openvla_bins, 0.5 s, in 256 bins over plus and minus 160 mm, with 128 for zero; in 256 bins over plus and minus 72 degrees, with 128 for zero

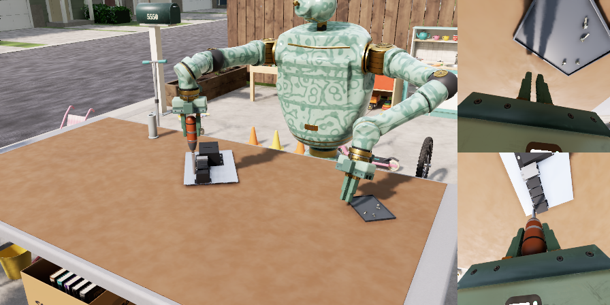R -126 -68 1444, 3 93 36, 100 -1 -6, 35. L 362 137 1301, -26 96 11, 55 24 -80, 11. Base. Camera 662, -3 -93 -37

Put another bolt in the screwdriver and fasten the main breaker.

128 137 132 128 128 128 0 167 145 97 155 69 95 25 128 128 128
